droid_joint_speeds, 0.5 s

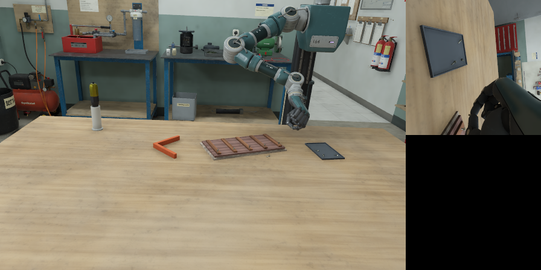R joints 46 57 -86 115 -2 -62 41, 501 -206 74, 34 -49 -80, 83 55 1, 0, tips 17 40 106, 19 53 108, 6 43 71, -10 41 63, -21 40 58. Torso joints 752. Base. Camera 1688 -604 527, -92 2 -38, 1 100 4

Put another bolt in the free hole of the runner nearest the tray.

[-0.36, 0.47, -0.07, -0.11, -1.48, 0.78, 0.36, 0.99, 0.000, 0.000, 0.000, 0.000, 0.000, 0.000, 0.000, 0.000, 0.000, 0.000, 0.000, 0.000, 0.000, 0.000, 0.000, 0.000, 0.000, 0.000, 0.000]
